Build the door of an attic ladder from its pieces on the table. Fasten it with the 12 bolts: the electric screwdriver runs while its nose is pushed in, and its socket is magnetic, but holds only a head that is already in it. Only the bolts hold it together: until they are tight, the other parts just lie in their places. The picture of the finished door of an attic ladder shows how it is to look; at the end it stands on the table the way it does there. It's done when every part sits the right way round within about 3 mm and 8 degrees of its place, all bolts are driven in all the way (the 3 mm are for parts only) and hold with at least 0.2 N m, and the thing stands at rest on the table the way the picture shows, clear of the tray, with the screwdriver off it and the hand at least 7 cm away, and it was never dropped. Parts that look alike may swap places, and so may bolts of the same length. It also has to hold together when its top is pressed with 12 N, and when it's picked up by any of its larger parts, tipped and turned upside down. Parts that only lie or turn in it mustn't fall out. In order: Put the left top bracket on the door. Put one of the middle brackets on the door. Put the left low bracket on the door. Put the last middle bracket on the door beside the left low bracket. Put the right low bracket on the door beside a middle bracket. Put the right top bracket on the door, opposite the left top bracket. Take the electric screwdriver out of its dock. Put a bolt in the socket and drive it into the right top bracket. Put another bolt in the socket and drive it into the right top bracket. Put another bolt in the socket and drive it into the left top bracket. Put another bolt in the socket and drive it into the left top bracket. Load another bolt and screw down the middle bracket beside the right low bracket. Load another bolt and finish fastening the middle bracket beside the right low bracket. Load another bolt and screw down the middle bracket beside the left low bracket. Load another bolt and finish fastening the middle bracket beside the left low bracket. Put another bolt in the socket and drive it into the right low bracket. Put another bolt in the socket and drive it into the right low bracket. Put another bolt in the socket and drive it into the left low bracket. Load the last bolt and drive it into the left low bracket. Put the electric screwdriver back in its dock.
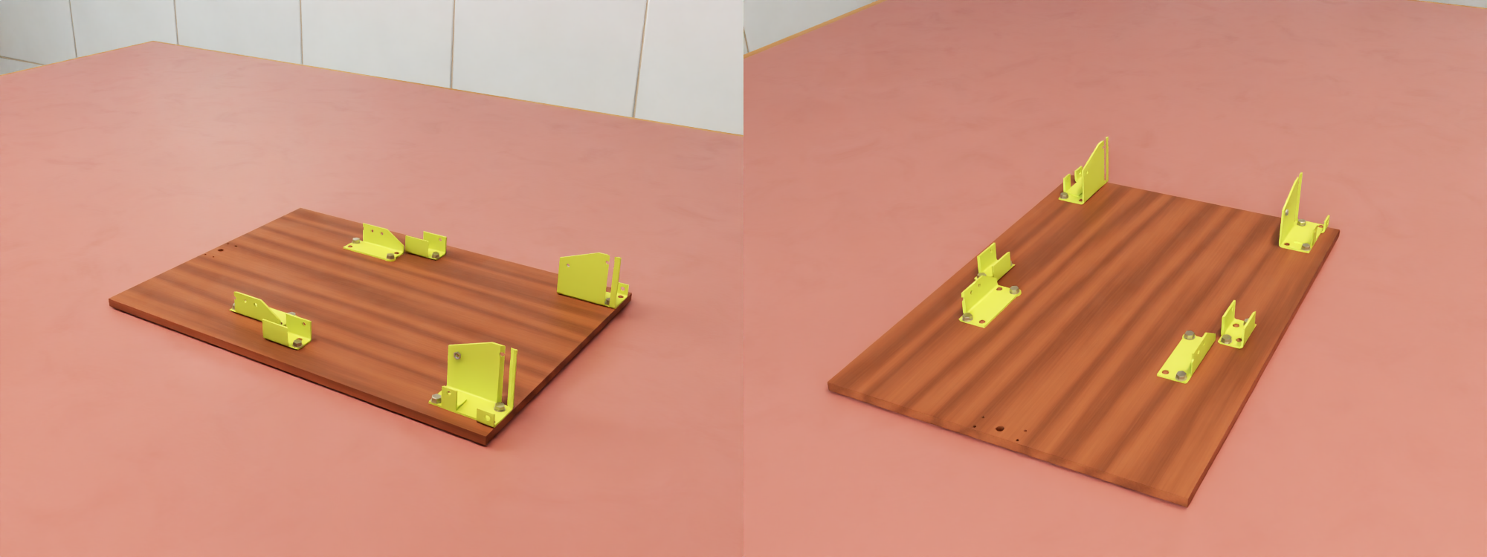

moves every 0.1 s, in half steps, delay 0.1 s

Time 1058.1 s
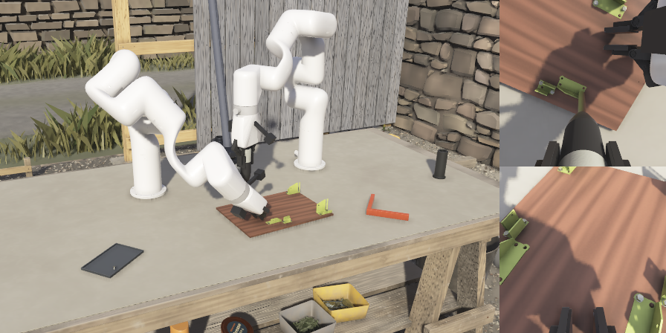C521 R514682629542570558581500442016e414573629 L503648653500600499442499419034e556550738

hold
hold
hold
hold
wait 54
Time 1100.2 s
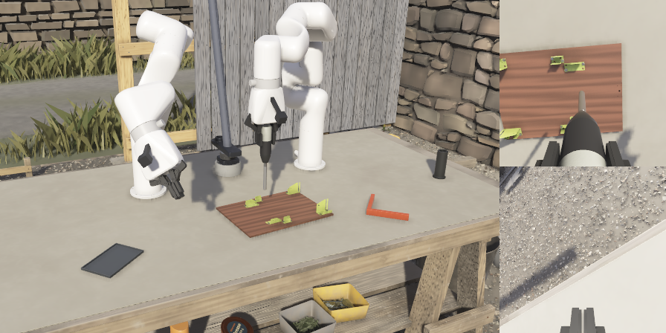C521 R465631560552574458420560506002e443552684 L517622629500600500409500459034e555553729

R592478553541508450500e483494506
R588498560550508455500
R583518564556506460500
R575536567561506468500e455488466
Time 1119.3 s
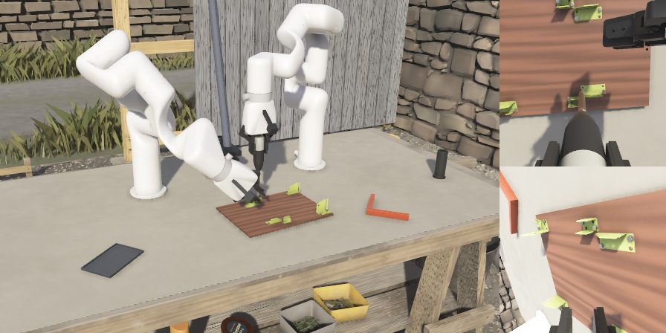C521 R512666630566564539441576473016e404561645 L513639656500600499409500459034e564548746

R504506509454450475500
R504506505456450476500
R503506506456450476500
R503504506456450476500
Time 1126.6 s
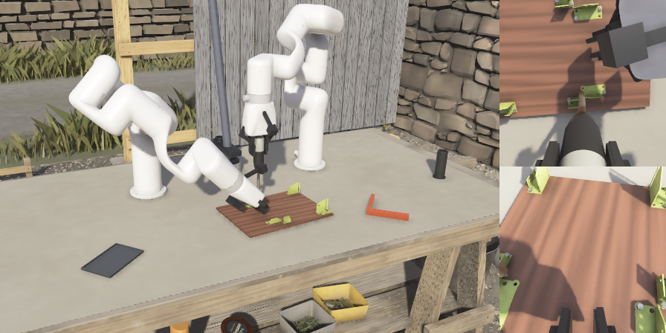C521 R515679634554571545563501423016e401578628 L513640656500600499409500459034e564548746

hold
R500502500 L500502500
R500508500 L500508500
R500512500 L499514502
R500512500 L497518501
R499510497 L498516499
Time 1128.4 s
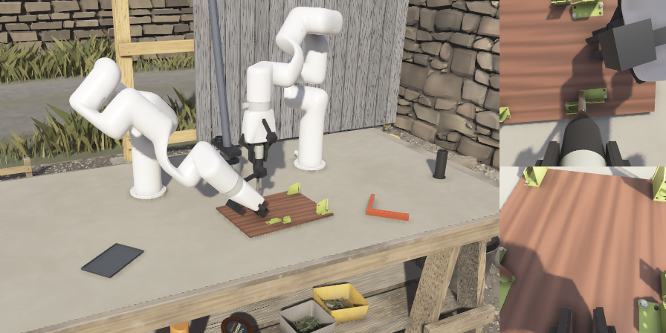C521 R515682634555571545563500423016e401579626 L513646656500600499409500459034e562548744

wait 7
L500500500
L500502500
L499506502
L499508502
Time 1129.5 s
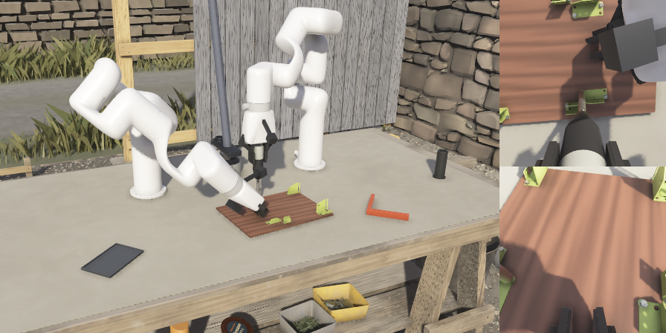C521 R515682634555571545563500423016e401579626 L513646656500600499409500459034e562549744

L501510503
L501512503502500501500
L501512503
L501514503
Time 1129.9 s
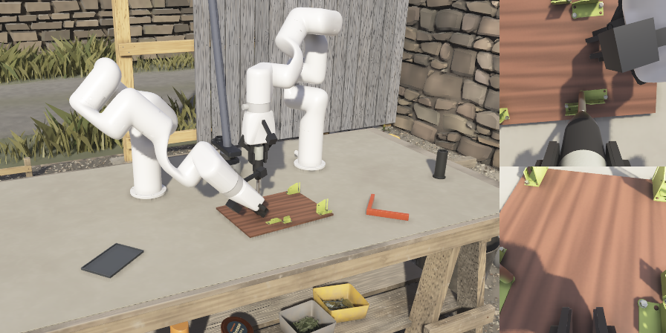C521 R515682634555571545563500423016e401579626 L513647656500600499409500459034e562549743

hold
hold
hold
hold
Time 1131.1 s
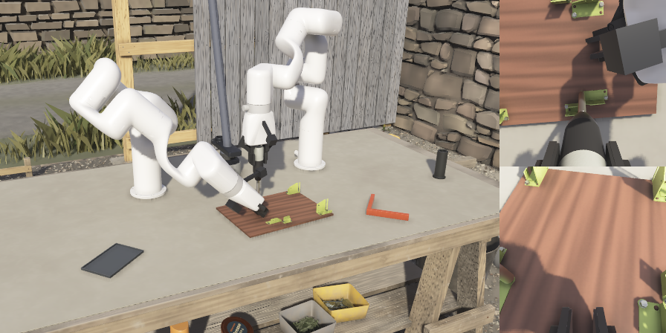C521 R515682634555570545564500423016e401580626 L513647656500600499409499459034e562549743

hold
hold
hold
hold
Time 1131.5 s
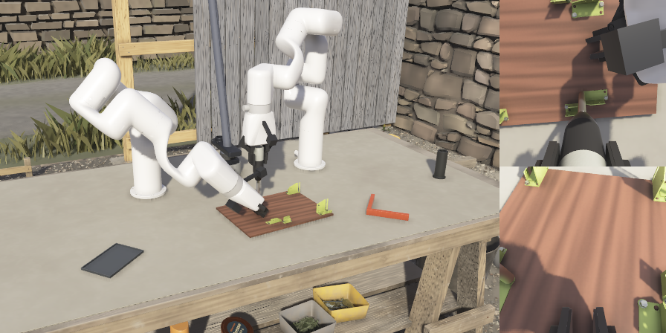C521 R515682634555570545564500423016e401580626 L513647656500600499409499459034e562549743

L503514504
hold
hold
hold
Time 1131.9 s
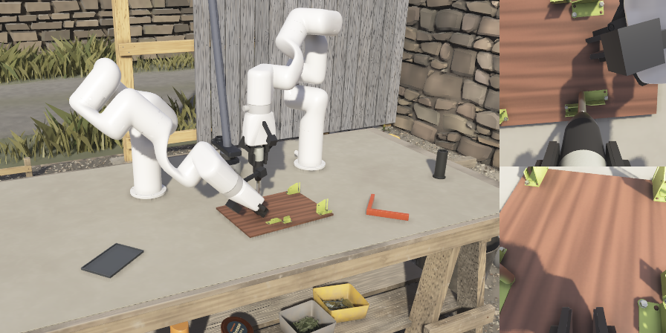C521 R515682634555570545564500423016e401580626 L513648656500600499409499459034e562549743

hold
hold
hold
hold
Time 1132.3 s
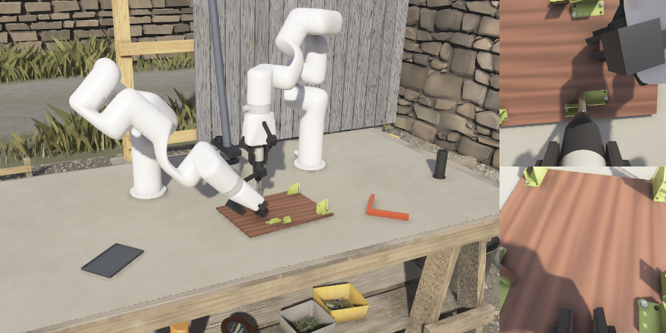C521 R515682634555570545564500423016e401580626 L513648656500600499409499459034e562549743

L503514504
hold
hold
hold
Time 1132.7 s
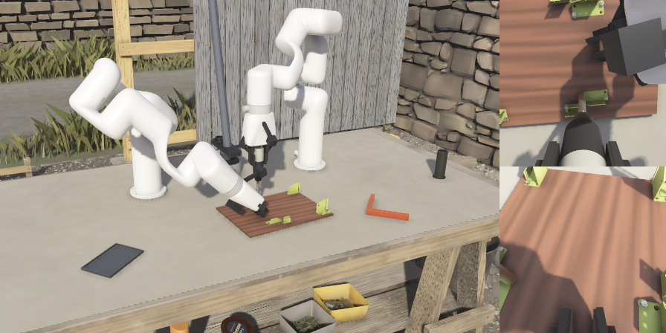C521 R515682634555570545564500423016e401580626 L513648656500600499409499459034e562549743

hold
hold
hold
hold
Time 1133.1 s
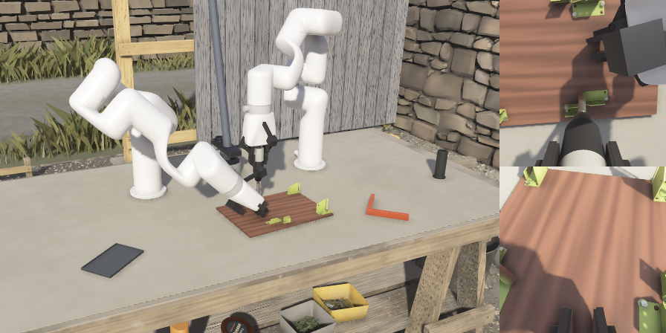C521 R515682634555570545564500423016e401580626 L513648656499600499409499459034e562549743

hold
hold
hold
hold
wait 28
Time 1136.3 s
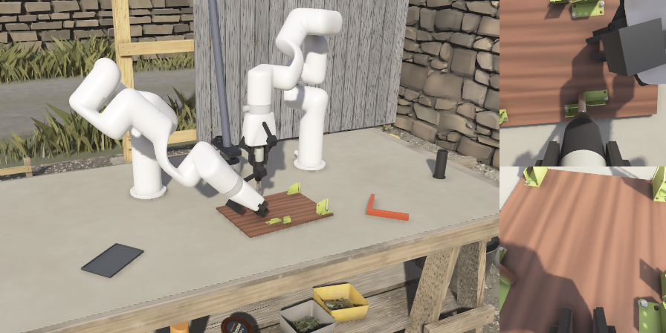C521 R515682634555570545564500423016e401580626 L513648656499600499409499459034e562549743

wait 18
L503510504
L501508503
L501502503
L499498502
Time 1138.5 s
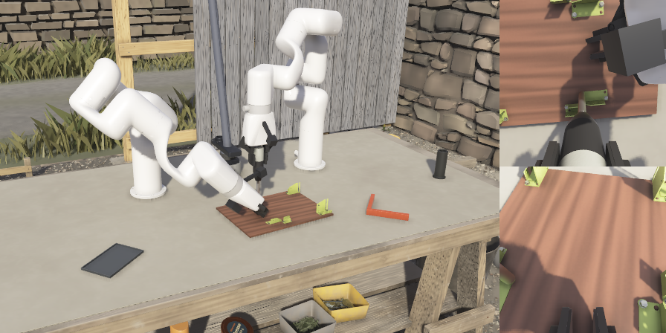C521 R515682634555570545564500423016e401580626 L513648656500600499409499459034e562549743

L501494503
L502492501
L502488501
L500482500
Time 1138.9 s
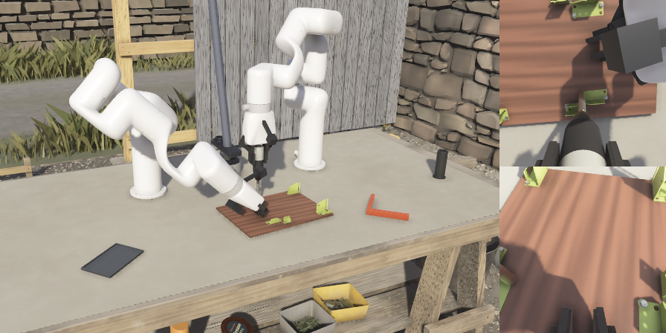C521 R515682634555570545564500423016e401580626 L513647656499600499409499459034e562548744

R496506503 L501474498
R498504504 L505472498
R496492503 L520464493500502500500
R496476503 L539458487500506500500
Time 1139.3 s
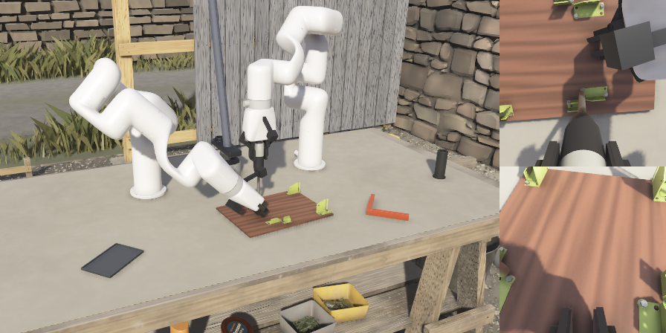C521 R515682634555570545563500423016e401579627 L514642656500600500409500459034e564548745

R498454492496500503500 L563464480500508500500
R492442482494500506500 L581470474500510500500
R485442462491500511500 L594476470500512500500
R476452444489500517500 L594476470500514500500
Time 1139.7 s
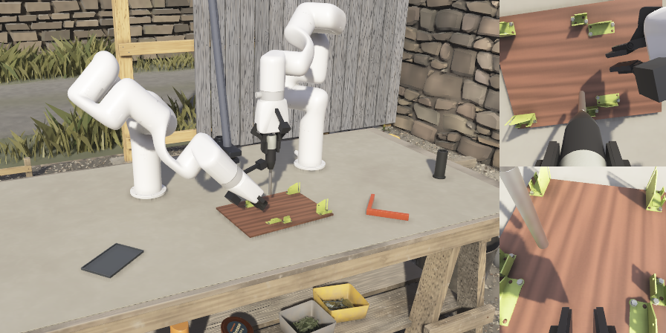C521 R513672632553573543563500422016e398571634 L528635651500600500406500465034e567548748

R470460426484500521500 L596480471500514500500e518500501
R463468418479500525500 L601484474501512498500
R458470415478498527500 L604488477500512500500
R453468415478498527500 L601488478500514500500
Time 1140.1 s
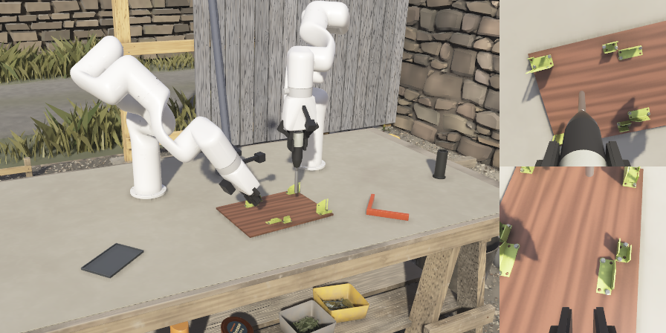C521 R507665617541585533563500422016e403562644 L548632646500600500403500475034e570548748

R447466414477500529500 L602492481500512500500
R446466420477500529500 L596494482500514500500
R446464420477500529500 L602494485499514497500
R440468423479500530500 L605492487498514499500
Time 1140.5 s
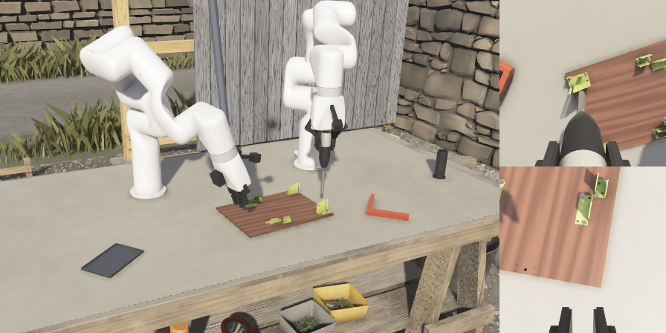C521 R496658600523596518563500422016e409556653 L569630642500600500401500485034e571548746

R443466430478500527500 L603490495500514500500
R444470435480500523500 L606488502500514500500
R455476450485500519500 L603484509500516500500
R468484466490500515500 L605484512500516500500
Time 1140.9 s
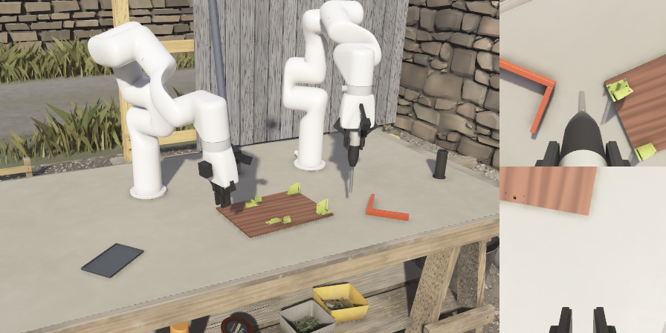C521 R484651586506600504563500422016e413553657 L591629641500600500400500495034e572548745

R485490482 L604482514498516499500
R493496492498500504500 L605482517501516498500
L601482524501516498500
L595482532500516500500
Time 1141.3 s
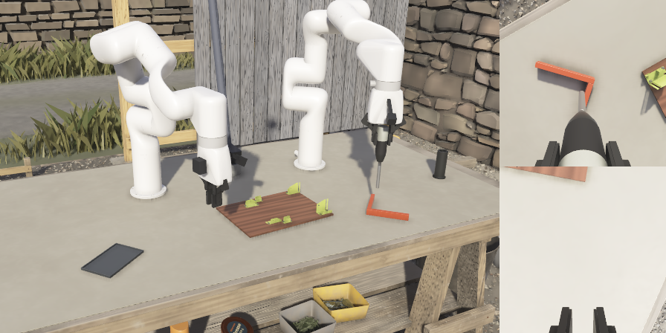C521 R481649582501600501563500422016e414553657 L613625644500600500400500507034e573549742

L596482546500516500500
L589480554500516500500
L584482558500516500500
L590482565500516500500
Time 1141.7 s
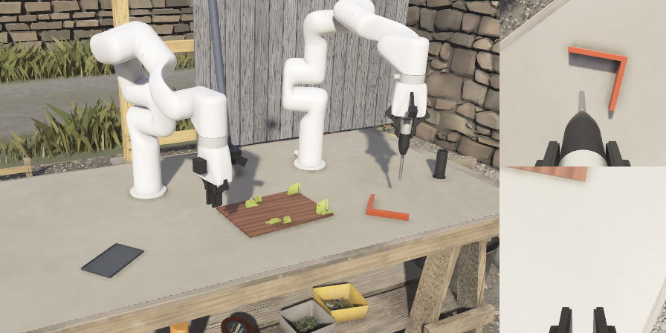C521 R481649582500600501563500422016e414553657 L632622654500600500402500519034e575549744

L583484564500516500500
L581484565500516500500
L576484569500514500500
L570484575500514500500
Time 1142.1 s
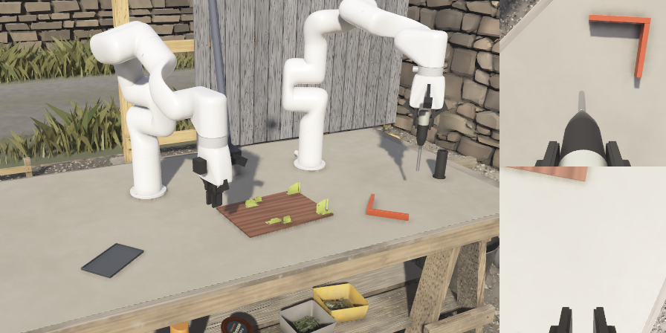C521 R481649582500600501563500422016e414553657 L649619668499600500405500531034e577549746

L564484579500514500500
L561484579500514500500
L562486582501514498500
L561486584501514498500
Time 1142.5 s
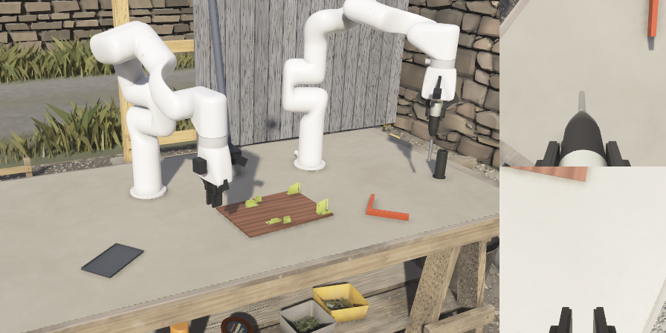C521 R481649582500600501563500422016e414553657 L663616684499600500408500540034e578549749

L560484586500512500500
L557482586500512500500
L555484587500512500500
L553486586500514500500
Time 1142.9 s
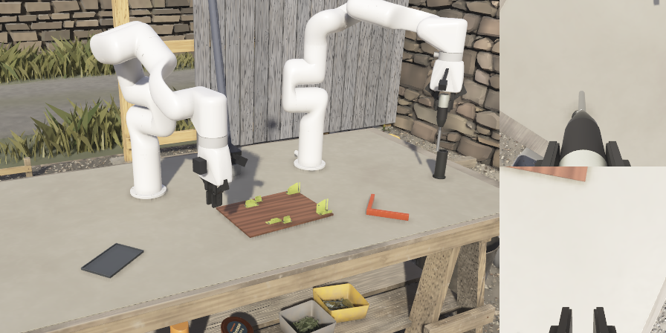C521 R481649582500600501563500422016e414553657 L675613702500600500413500549034e579549749

L549492584502512501500e509504471
L547494581500512500500
L538502564501510498500
L529512550501506498500
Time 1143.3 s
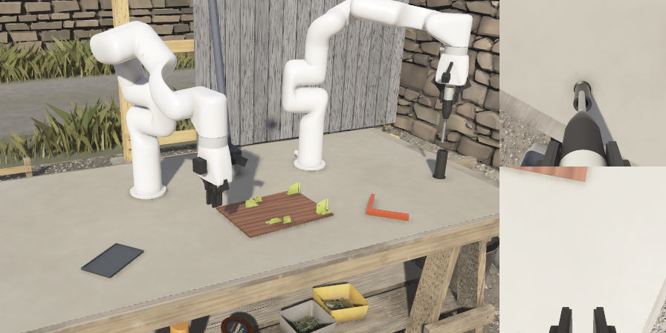C521 R481649582500600501563500422016e414553657 L685612719499600500418500557034e582550743

L516518525
L508518511
L504512502
hold
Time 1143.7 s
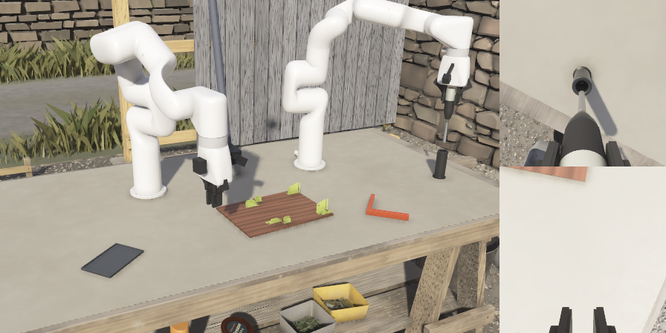C521 R481649582500600501563500422016e414553657 L688615724500600500419500558034e583550742

hold
hold
hold
L498498499500502500500
hold
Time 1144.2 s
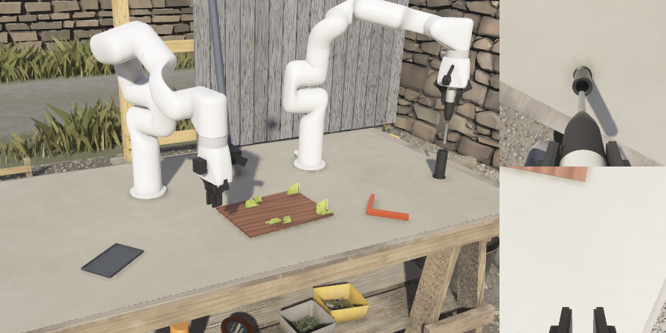C521 R481649582500600501563500422016e414553657 L688616724500600500419500558034e583550742

L500498500
hold
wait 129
L500502500
L499510497
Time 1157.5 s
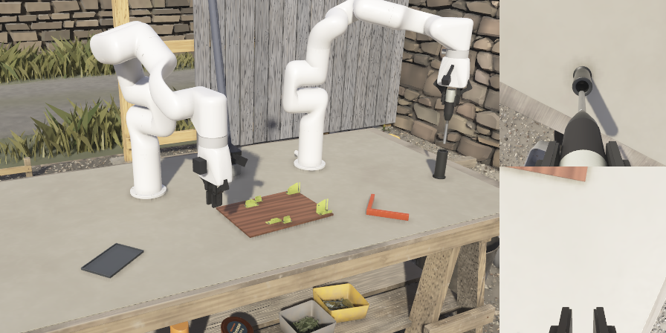C521 R481649582500600501563500422016e414553657 L688616724500600500419500559034e583550742

L499526497
L499544497e502504485
L500562500
L500572500
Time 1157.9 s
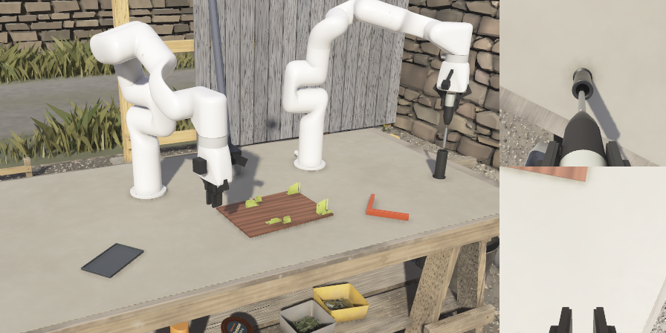C521 R481649582500600501563500422016e414553657 L688623724500600500419500559034e583551739

L500578500
L501580498
L501568498500500500500
L501548503
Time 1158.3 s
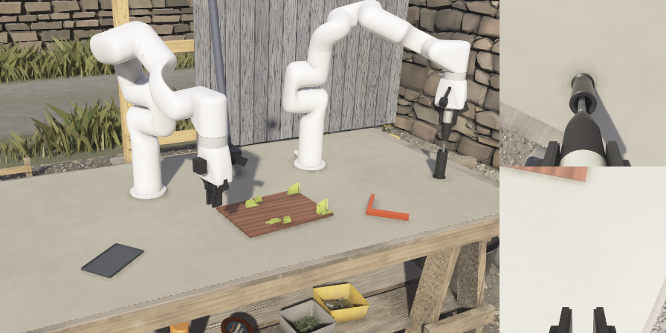C521 R481649582500600501563500422016e414553657 L688639723499600500419499559034e586553734

L502528501
L499524502
L498518499
L499514502
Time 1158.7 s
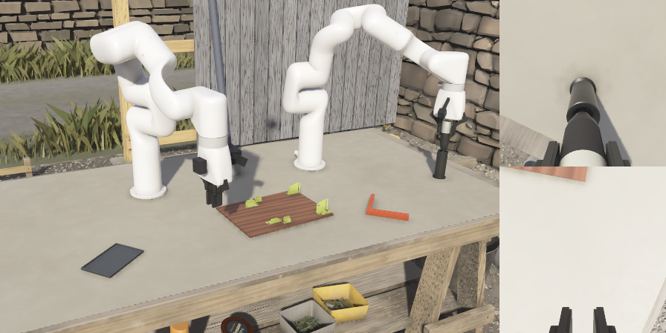C521 R481649582500600501563500422016e414553657 L688646724499600500419499559034e587554732

L500506500
L500504500
hold
hold
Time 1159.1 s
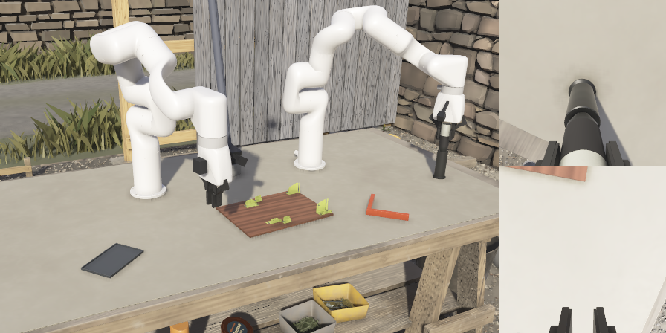C521 R481649582500600501563500422016e414553657 L688648724499600500419499559034e587554731

hold
hold
hold
L500500500500500500522
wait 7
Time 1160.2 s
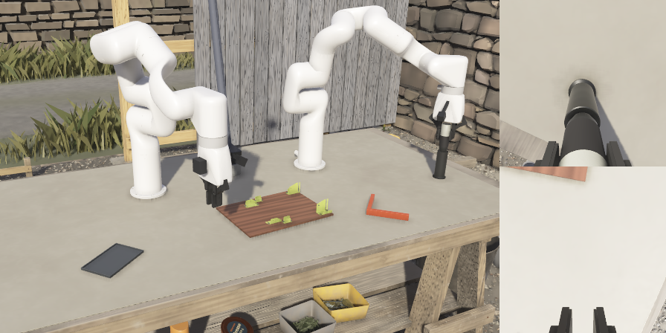C521 R481649582500600501563500422016e414553657 L688648724499600500419499559044e587554731

hold
hold
L500496500
L500488500
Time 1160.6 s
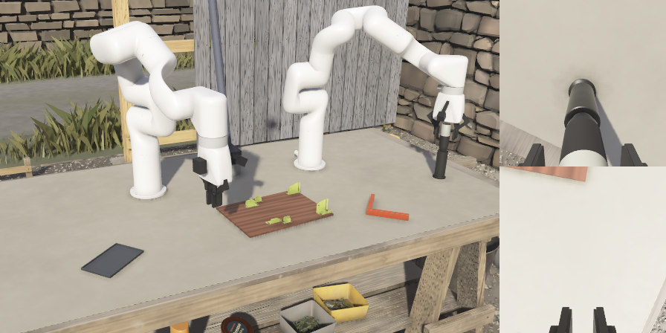C521 R481649582500600501563500422016e414553657 L688648724499600500419499559057e587554731

L500472500
L500454500
L502438501e488492518
L500424500
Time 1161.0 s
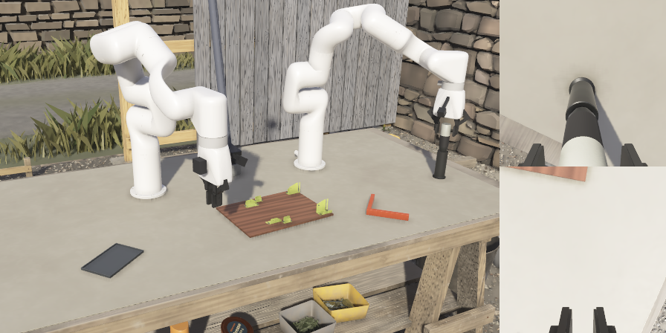C521 R481649582500600501563500422016e414553657 L688641724500600500419500559057e585552735

L501418498
L502422501
L500438500
L498456499
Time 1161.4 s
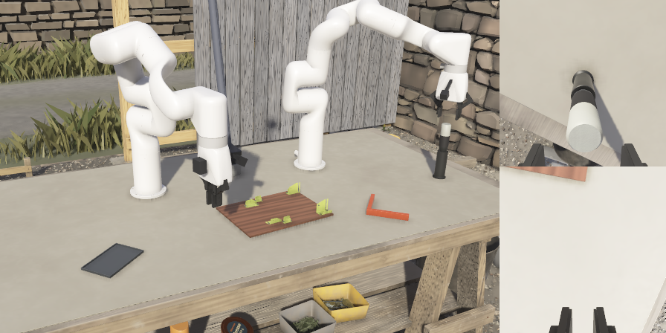C521 R481649582500600501563500422016e414553657 L688625724500600500419500559057e583551740

L497476501
L500488500
hold
hold
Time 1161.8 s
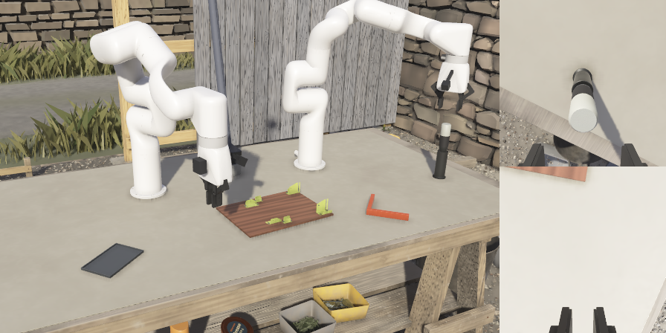C521 R481649582500600501563500422016e414553657 L688620724499600500419499559057e583551740

hold
hold
hold
hold
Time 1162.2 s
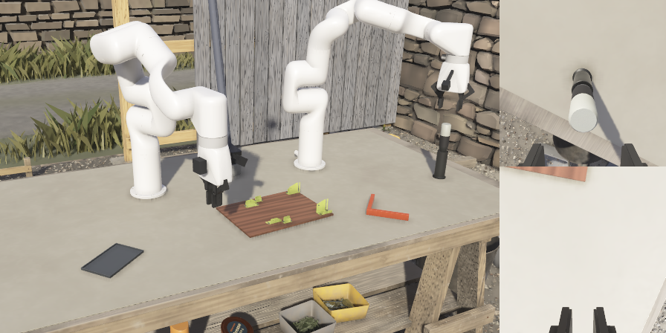C521 R481649582500600501563500422016e414553657 L688620724499600500419499559057e583551740

hold
hold
hold
hold
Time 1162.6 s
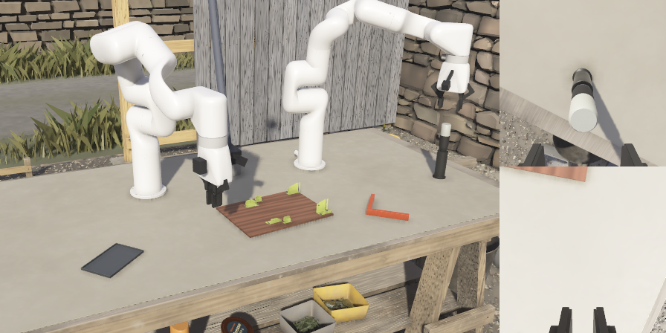C521 R481649582500600501563500422016e414553657 L688620724499600500419499559057e583551740

done
